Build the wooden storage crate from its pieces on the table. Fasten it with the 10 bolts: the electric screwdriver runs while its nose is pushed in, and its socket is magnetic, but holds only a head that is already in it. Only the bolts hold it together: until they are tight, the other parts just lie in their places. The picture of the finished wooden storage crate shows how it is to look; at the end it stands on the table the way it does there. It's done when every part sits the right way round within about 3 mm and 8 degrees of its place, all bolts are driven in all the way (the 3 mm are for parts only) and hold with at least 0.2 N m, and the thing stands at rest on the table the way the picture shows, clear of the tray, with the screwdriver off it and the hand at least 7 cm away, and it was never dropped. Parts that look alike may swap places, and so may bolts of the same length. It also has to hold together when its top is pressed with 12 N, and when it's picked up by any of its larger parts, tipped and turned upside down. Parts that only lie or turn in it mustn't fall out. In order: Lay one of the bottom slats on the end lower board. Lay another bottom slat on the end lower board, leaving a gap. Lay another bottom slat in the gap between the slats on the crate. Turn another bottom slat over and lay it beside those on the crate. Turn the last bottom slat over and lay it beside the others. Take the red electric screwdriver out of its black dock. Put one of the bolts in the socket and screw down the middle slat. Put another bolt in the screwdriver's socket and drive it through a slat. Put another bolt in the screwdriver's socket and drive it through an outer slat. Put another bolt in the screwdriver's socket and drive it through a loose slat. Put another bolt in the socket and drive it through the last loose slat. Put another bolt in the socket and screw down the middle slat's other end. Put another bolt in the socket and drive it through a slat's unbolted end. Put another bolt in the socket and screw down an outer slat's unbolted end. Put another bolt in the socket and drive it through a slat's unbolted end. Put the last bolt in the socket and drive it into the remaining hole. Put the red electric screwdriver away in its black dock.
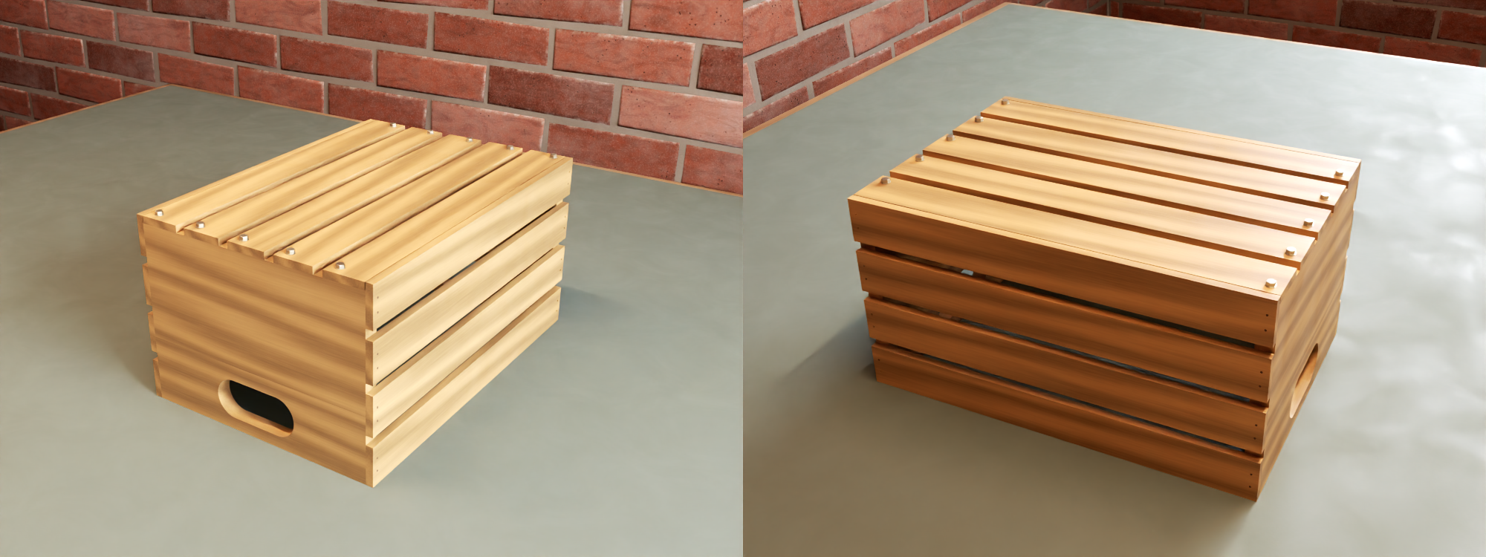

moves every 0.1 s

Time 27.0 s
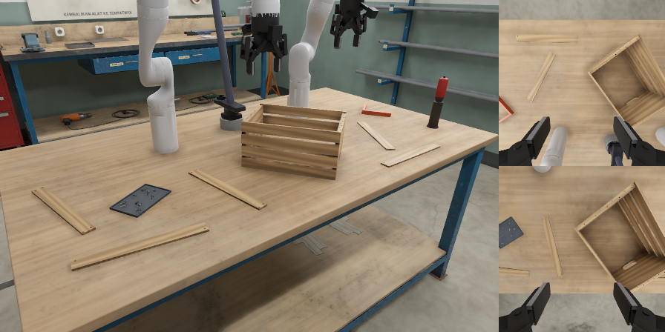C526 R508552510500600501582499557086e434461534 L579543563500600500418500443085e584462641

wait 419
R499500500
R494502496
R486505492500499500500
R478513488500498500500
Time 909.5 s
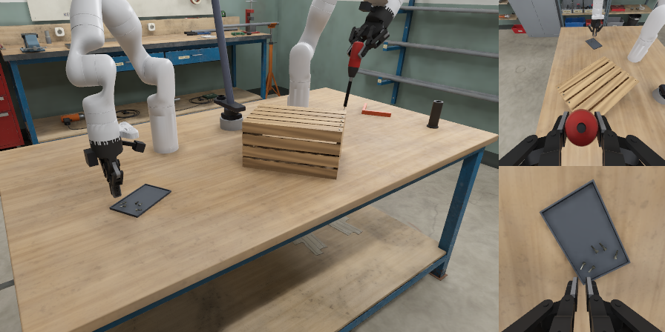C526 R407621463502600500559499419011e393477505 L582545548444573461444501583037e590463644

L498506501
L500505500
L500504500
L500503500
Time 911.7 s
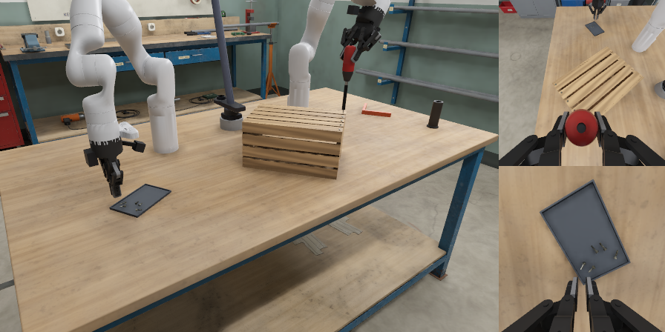C526 R407621463502600500559499419011e393477505 L576547543454583469444500583037e585462639

L500495500
L501493500
L506493504497500503500
L511493508494500507500
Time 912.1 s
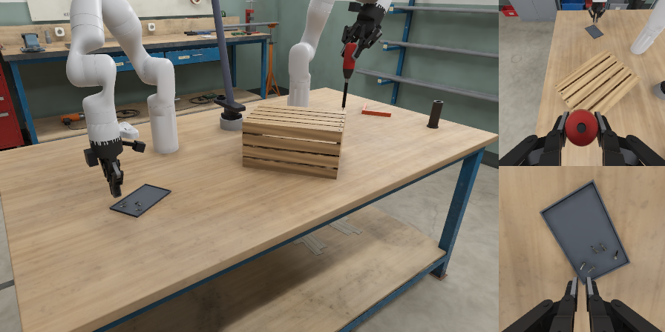C526 R407621463502600500559499419011e393477505 L578545544452581467444501583037e585462640

L516495511493500509500
L514496511494500509500
L510498507496500506500
L503499503
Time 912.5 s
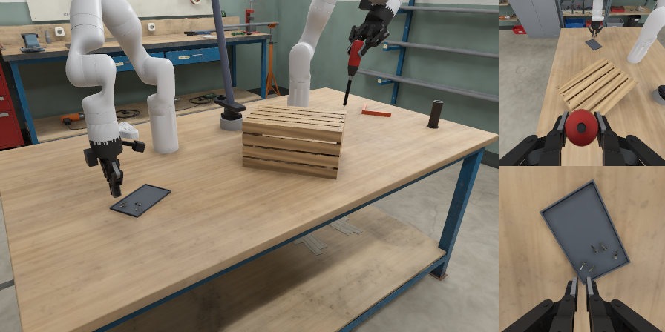C526 R407621463502600500559499419011e393477505 L582544548443572460444501583037e589463644

hold
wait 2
L501499500
hold
hold
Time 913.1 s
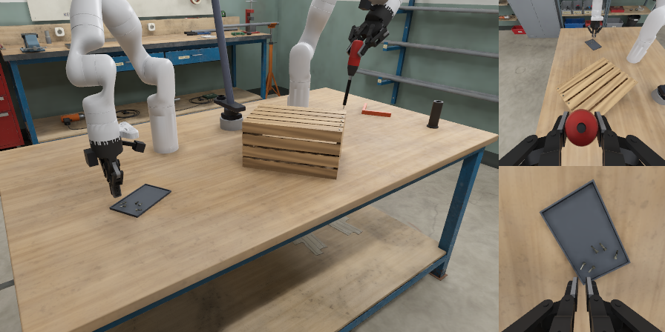C526 R407621463502600500559499419011e393477505 L582544548443573461444501583037e589463644

hold
hold
hold
hold
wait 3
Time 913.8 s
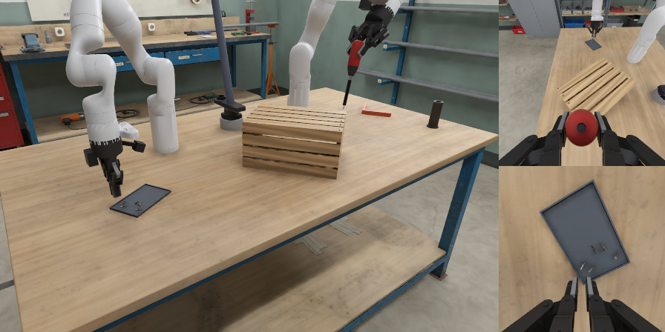C526 R407621463502600500559499419011e393477505 L582544548443573461444501583037e589463644

hold
hold
hold
hold
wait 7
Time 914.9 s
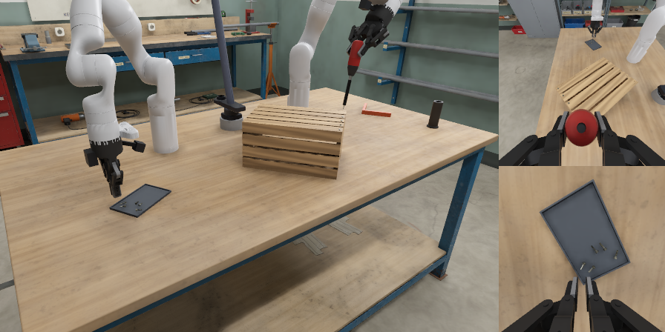C526 R407621463502600500559499419011e393477505 L582544548443573461444501583037e589463644

L500502500
L500506499
L500508499
L501506500
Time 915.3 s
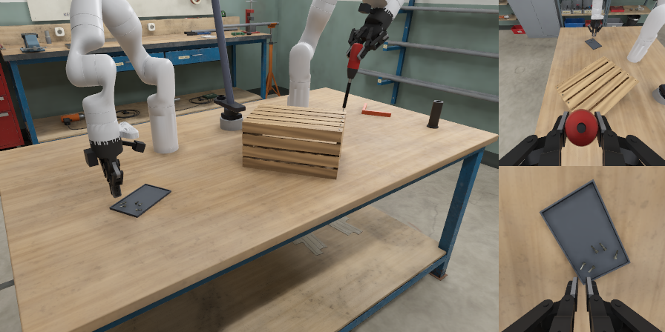C526 R407621463502600500559499419011e393477505 L582546548443572461444501583037e590463643

L501504500
L500503500
L499502500
L499501501
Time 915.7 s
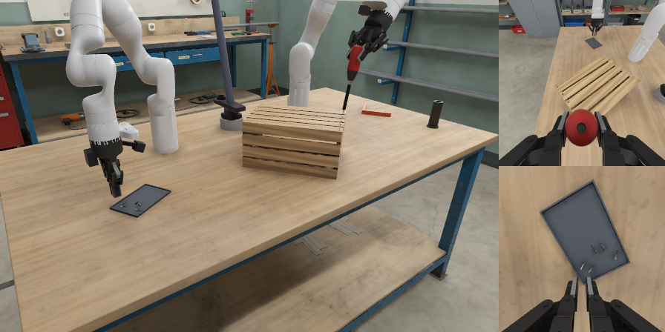C526 R407621463502600500559499419011e393477505 L582548548444573461444501583037e591463643

L496501498502500498500
L493500495504500496500
L490500493505500494500
L489501494504500494500
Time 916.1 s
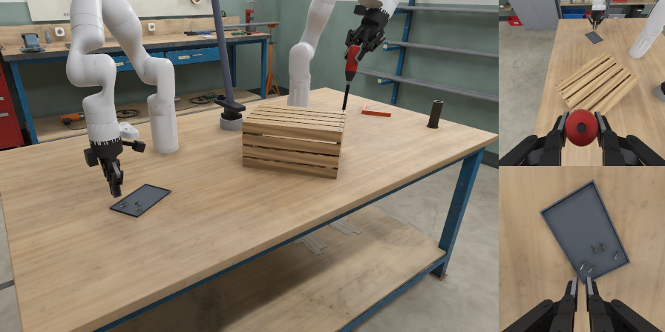C526 R407621463502600500559499419011e393477505 L579547545449578465444501583037e588463642

L490501493505500494500
L491502492505500494500
L494502494
L497502498
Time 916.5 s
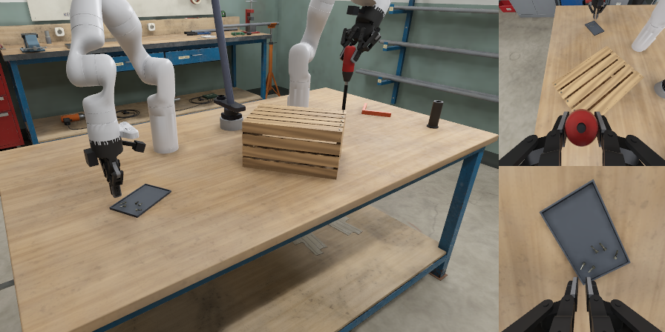C526 R407621463501600500559499419011e393477505 L576548543454583469444500583037e585462639

L500502500
hold
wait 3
L500500500
L500496499
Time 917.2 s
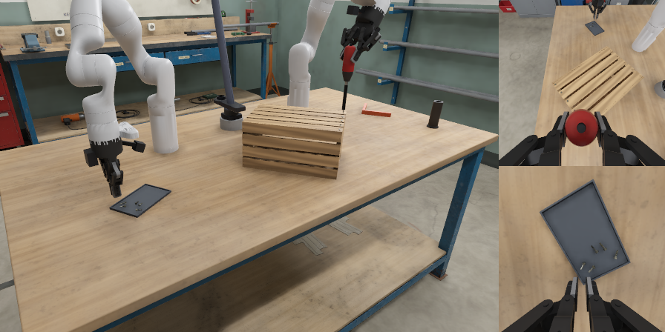C526 R407621463502600500559499419011e393477505 L576547543454583469444500583037e584462639

L500494499
L501493499
L505493504498500502500
L511493508495500506500
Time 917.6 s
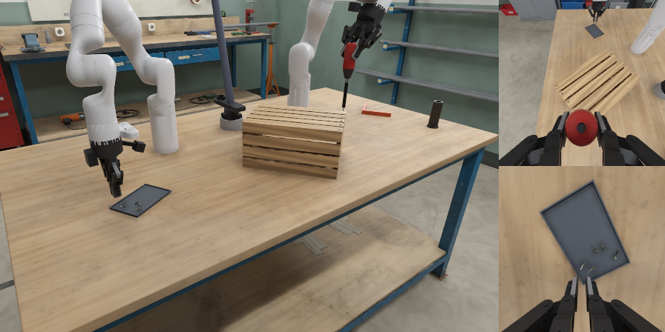C526 R407621463502600500559499419011e393477505 L576545543453582468444500583037e584462640

L515494511493500509500
L515495511493500509500
L510497508495500507500e513503508
hold
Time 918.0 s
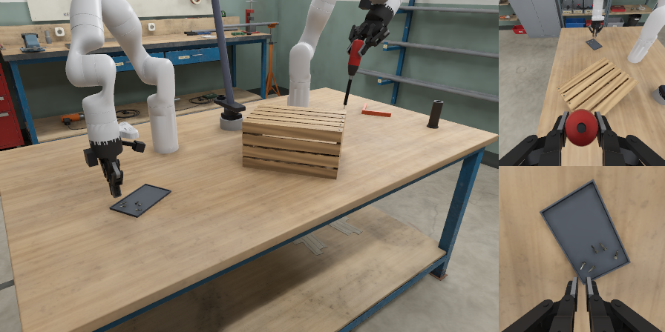C526 R407621463502600500559499419011e393477505 L582543547443572460444501583037e589463644

L500499501
hold
hold
hold
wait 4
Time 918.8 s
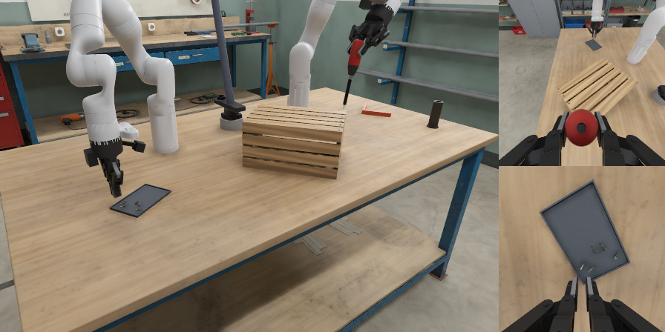C526 R407621463502600500559499419011e393477505 L582543548443572461444501583037e589463644

hold
hold
hold
hold
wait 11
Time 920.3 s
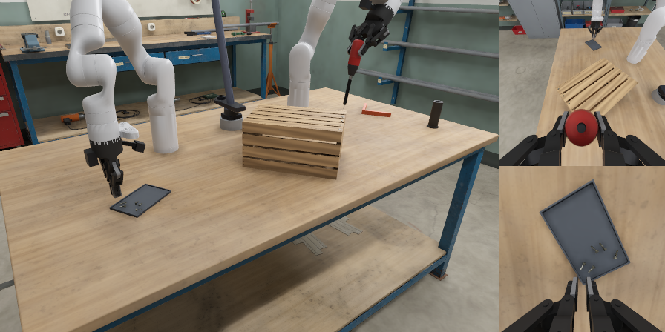C526 R407621463502600500559499419011e393477505 L582543548443572461444501583037e589463644

hold
L500500500
L501503500
L501507501
L501508502
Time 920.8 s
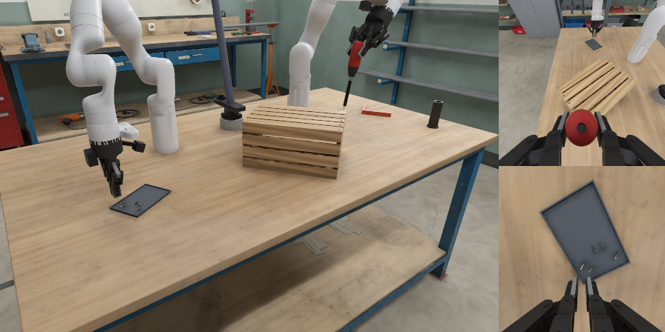C526 R407621463502600500559499419011e393477505 L582545548443572461444501583037e590463644

L501507501
L501505500
L500504500
L500502500
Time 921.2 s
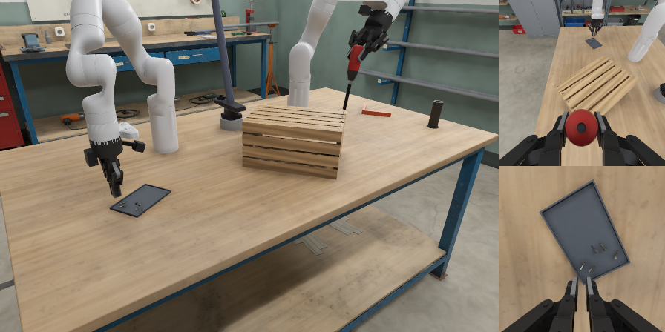C526 R407621463502600500559499419011e393477505 L583548548443572461444501583037e591464644

hold
L497500497502500498500
L493499494504500495500
L490498493505500493500
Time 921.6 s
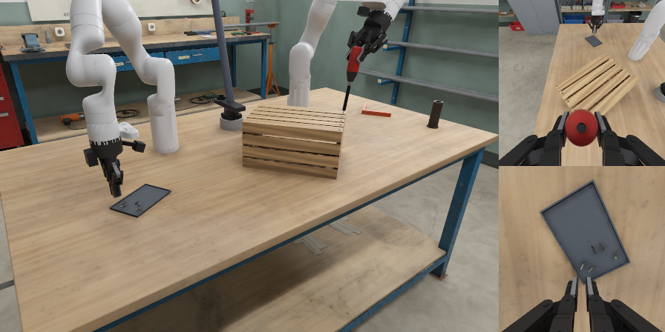C526 R407621463502600500559499419011e393477505 L581548547446575463444501583037e590463642

L491498493505500494500
L491499492505500494500
L490500493504500494500
L493500495503500495500
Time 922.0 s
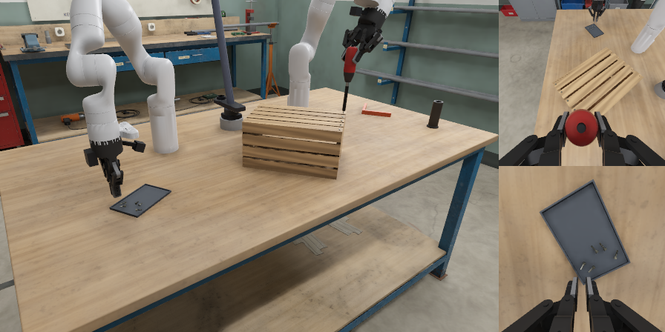C526 R407621463501600500559499419011e393477505 L578548544452582468444500583037e586462639

hold
L500499500500500500500
hold
hold
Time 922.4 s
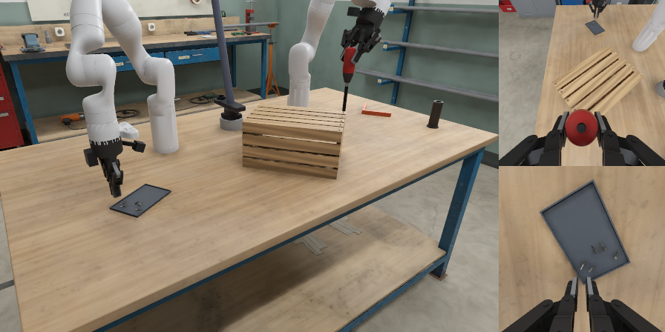C526 R407621463502600500559499419011e393477505 L576548543454583469444500583037e585462639

hold
hold
L500501500
L500505500
L501507500
